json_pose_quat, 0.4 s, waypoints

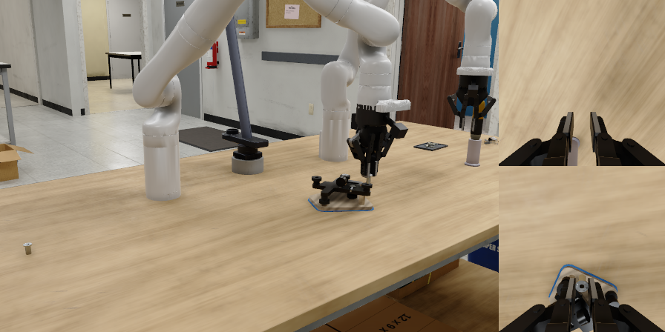R 484 -12 881, 0 0 -100, -12 -99 0, 15. L 459 456 931, 0 0 -100, -87 -50 0, 20. Camera 1216 -934 1189, -76 59 -26, 61 79 0
{"right": {"position": [0.484, -0.012, 0.881], "rotation": [0.001, -0.998, 0.061, 0.000], "gripper": 0.015}, "left": {"position": [0.459, 0.456, 0.931], "rotation": [0.001, 0.865, -0.502, -0.001], "gripper": 0.020}}

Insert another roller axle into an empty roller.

{"right": {"position": [0.456, 0.020, 0.878], "rotation": [0.003, -1.000, 0.002, 0.001], "gripper": 0.000}}
